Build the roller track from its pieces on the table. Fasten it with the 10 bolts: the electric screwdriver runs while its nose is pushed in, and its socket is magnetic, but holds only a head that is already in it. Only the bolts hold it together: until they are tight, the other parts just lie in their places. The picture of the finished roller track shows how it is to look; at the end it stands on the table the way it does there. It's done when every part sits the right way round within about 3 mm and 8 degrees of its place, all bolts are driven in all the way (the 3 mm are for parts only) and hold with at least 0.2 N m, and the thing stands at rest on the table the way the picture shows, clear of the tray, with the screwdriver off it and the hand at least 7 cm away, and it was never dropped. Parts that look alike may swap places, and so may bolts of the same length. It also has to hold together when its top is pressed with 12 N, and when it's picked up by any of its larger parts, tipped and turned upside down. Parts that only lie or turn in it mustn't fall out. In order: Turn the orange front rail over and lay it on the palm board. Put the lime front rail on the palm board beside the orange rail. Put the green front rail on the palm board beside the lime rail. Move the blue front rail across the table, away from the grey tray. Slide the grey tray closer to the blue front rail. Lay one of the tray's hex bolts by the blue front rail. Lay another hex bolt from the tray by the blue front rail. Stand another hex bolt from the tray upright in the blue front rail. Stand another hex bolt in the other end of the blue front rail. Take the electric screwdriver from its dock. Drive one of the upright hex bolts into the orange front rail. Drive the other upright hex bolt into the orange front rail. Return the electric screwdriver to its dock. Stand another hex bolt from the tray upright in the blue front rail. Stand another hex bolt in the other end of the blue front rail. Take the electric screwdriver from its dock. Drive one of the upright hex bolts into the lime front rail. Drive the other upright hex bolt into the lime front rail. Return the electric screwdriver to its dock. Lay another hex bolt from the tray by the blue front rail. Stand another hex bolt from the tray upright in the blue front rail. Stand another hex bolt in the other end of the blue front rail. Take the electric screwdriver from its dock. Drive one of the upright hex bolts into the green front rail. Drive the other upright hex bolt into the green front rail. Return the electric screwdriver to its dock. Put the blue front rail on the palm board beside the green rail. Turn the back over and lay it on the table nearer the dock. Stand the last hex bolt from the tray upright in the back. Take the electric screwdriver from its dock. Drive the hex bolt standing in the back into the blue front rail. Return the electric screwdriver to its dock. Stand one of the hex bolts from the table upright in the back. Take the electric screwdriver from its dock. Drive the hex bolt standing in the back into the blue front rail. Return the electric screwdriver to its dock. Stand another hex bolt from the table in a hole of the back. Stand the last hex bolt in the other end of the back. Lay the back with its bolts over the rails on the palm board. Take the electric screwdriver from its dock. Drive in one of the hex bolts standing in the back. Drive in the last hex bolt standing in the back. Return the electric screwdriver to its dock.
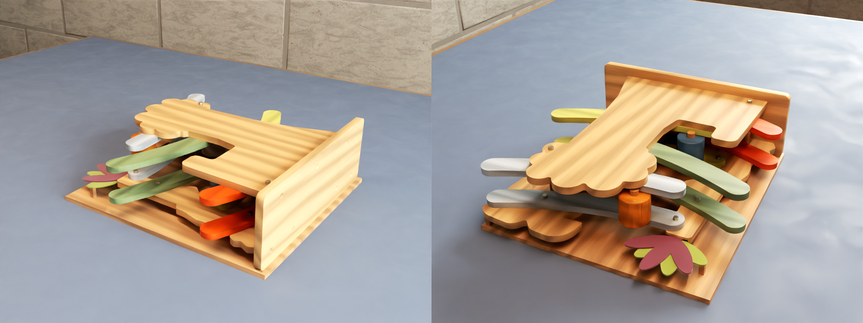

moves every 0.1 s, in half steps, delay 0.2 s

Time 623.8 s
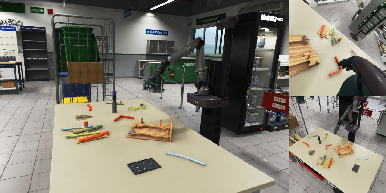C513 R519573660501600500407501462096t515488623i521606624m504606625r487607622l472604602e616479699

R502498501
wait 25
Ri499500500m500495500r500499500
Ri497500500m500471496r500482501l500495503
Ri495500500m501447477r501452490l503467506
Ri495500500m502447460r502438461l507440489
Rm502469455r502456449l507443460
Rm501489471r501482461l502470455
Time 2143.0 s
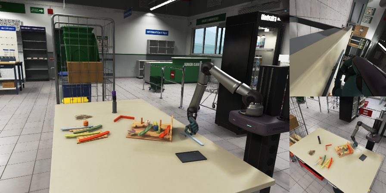C513 R578638580429546447560501420000t519541605i520554607m507545565r490543558l478541553e614526613

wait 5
R503500499
R503502499503500499500
R503504499
hold
R503502499
hold
R501500498
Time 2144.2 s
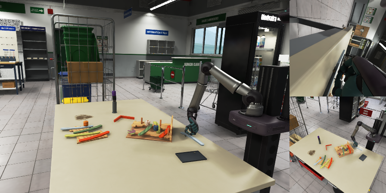C513 R578639580429547447560502420000t519541605i520554607m507545565r490543558l478541553e614526613

hold
R501500496
Rt500502500
R499498497499500502500
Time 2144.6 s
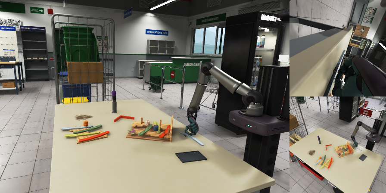C513 R578639580429547447560502420000t519541605i520554607m507545565r490543558l478541553e614526613

R501498498498500503500
Rt500502499
hold
hold
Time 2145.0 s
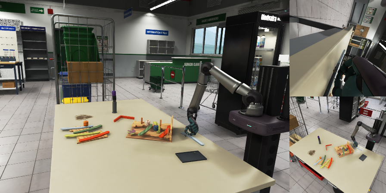C513 R578639580429546447560502420000t518540606i520554607m507545565r490543558l478541553e614527613

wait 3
Ri500497499
hold
hold
Rt500503498
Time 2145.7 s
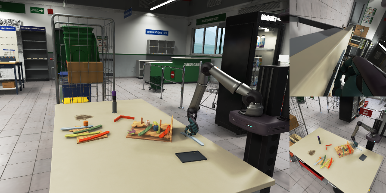C513 R578639580429546447560502420000t518540606i519553607m507545565r490543558l478541553e614527613

R501500498499500502500
hold
R501502498
hold
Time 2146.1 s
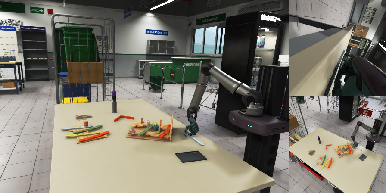C513 R578639580428545447560502420000t518540606i519553607m507545565r490543558l478541553e614527613

hold
hold
hold
R501498498
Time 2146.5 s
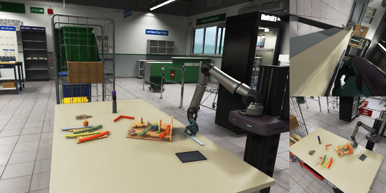C513 R578639580428545447560502420000t518540606i519553607m507545565r490543558l478541553e614528613

hold
hold
hold
hold
hold
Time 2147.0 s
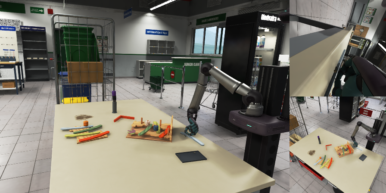C513 R578639580428545447560502420000t518540606i519553607m507545565r490543558l478541553e614527613

R503500499498500503500
R503500502497500505500
R503502502493500510500
R505502503492500512500
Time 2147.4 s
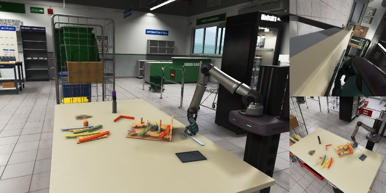C513 R578639580428544446560502420000t518540606i519553607m507545565r490543558l478541553e614528614

R504502501488500514500
R503500502488500514500
R503500502
Rt500502499
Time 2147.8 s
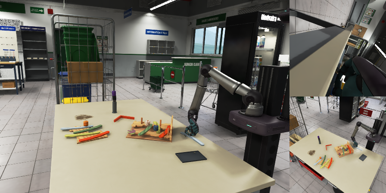C513 R578639580425535444560502420000t518540606i519553607m507545565r490543558l478541553e615532618

R503500499t500501499i500499499
Rt500499500i500501500
Rt500498500i500502500
Rt500499500i500501500
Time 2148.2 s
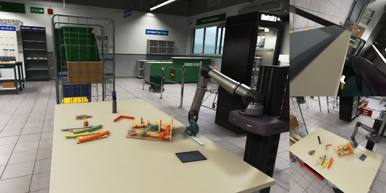C513 R578639580424533444560502420000t518540606i519554607m507545565r490543558l478541553e615533619

Rt500497500i500502500
hold
Ri499502500
Ri499502500
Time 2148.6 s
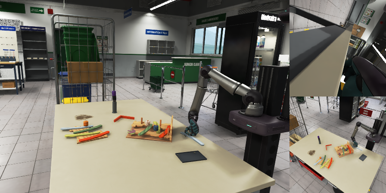C513 R578639580424533444560502420000t518538606i519555607m507545565r490543558l478541553e615533619

hold
Rt500497500i499505500
Ri499505501m500500502r500499504l500499503
Rt500497501i499505501m500499507r500498506l500499505
Rt500498501m500499507r500498506l500499505
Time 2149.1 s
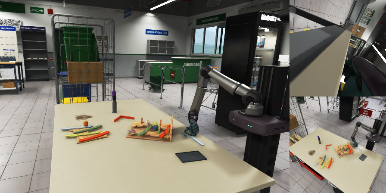C513 R578639580424533444560502420001t518536605i518559607m507545565r490543558l478540553e615533619

Ri500499500r500499504
R503496499r500500503l500500502
R503492499t500499500m500500502
R504482501505500496500r500500501
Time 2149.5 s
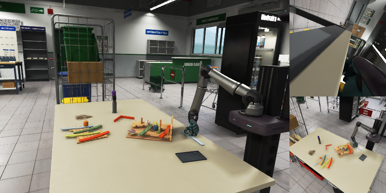C513 R578639580424533444560502420005t518533606i518562608m507544572r490540565l478539558e615533619

R508472503509500489500
R508464505515500481500
R508460505519500474500
R508464505519500474500
